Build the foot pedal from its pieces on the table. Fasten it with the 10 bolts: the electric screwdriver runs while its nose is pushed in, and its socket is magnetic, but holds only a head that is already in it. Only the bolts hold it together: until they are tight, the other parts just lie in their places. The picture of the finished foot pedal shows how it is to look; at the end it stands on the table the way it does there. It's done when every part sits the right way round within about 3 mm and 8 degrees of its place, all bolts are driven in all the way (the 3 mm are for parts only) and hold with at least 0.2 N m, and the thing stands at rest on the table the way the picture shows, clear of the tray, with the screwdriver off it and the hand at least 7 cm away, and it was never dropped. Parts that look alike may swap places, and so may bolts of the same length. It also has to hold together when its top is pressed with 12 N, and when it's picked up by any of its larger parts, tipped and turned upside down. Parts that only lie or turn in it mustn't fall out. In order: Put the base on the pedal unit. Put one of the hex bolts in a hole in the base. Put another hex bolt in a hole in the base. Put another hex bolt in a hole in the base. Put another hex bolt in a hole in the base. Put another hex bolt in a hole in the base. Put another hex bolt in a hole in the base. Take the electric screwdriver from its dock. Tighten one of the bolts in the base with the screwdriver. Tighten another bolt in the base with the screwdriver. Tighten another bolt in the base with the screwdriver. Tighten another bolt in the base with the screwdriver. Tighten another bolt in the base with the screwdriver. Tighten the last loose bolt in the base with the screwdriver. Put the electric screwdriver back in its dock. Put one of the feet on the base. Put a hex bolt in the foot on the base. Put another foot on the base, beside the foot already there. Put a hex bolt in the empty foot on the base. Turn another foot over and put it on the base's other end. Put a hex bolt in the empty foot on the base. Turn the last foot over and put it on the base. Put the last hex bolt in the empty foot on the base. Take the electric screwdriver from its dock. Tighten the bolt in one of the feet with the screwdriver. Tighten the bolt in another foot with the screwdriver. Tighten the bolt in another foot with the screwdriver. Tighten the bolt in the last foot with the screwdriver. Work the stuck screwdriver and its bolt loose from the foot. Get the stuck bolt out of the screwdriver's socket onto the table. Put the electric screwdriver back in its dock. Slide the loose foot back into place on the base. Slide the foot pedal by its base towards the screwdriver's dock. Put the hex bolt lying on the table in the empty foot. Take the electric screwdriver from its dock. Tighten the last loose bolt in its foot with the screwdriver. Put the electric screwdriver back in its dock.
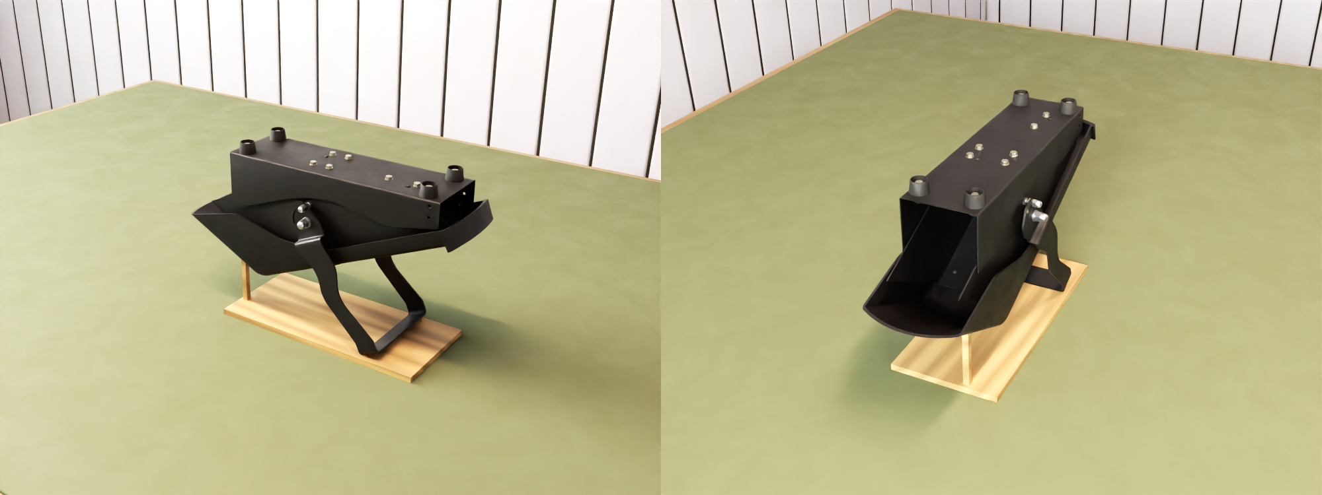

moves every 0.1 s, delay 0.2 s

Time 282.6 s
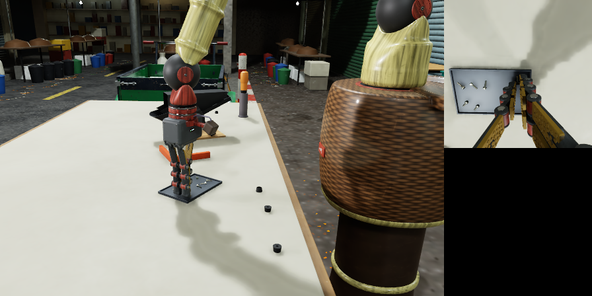C518 R478592458497600501448499414006e527431470

hold
hold
hold
R500498501
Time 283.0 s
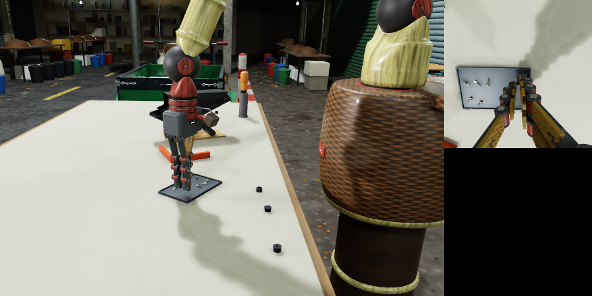C518 R478589458497600501448499414006e529428471

hold
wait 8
R501497503
R502494510500496500500
R503491520499491500500
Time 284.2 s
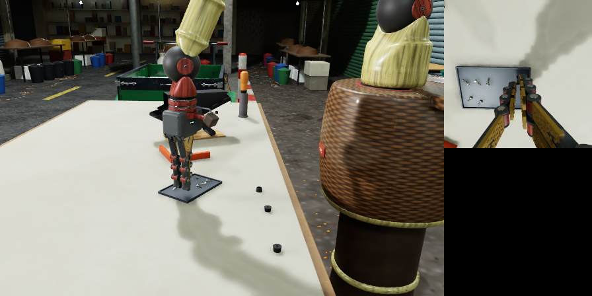C518 R478589458497600501448499414006e529428471

R503490534499484500500
R504491547500479500500
R505493556501475500500
R506495560501472500500
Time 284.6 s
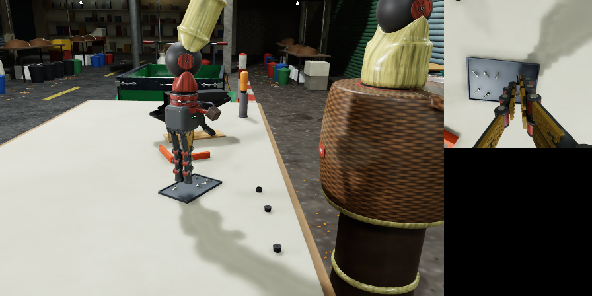C518 R478586465497600500458499409006e530425476

R506497562501471500500
R506497562501470500500
R506497561501470500500
R506498560501471500500
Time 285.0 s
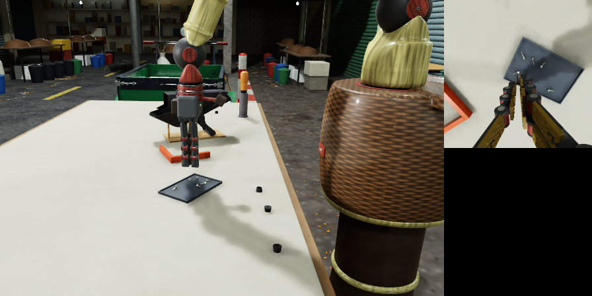C518 R480585488497600499494498400006e530422490

R507499559501472500500
R507501555501474500500
R506504546501478500500
R504507533501484500500
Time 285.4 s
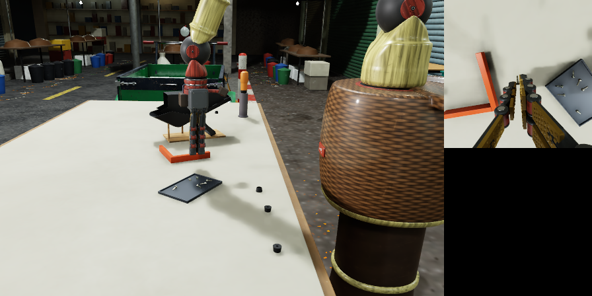C518 R481584512498600497534498406006e531422505

R502508519501491500500
R501506508501496500500
R501503502
hold
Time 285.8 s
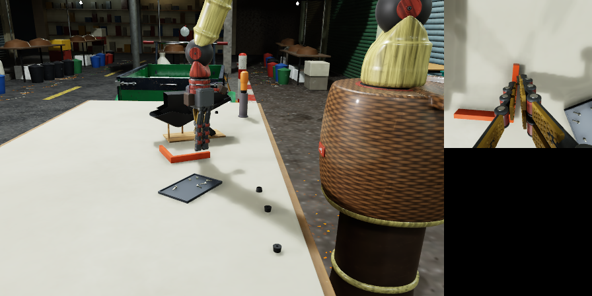C518 R482587527499600497555498416006e531424514

hold
hold
hold
hold
hold
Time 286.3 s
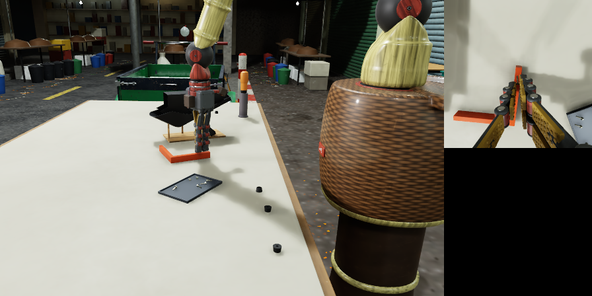C518 R482588527499600498556499417006e531425514

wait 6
R501499500500501500500
R501501499500503500500
R500503499500504500500
R500503499
R500501499
hold
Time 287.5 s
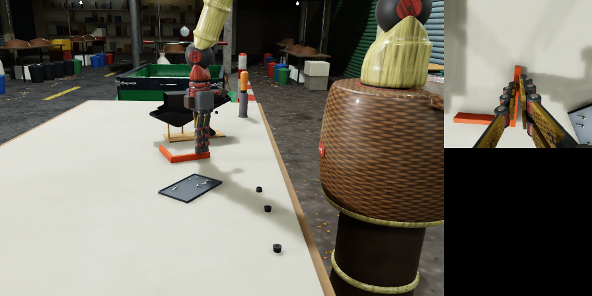C518 R482589527499600498553499415006e530426514

R501499500500501500514
R501499500500501500505
hold
hold
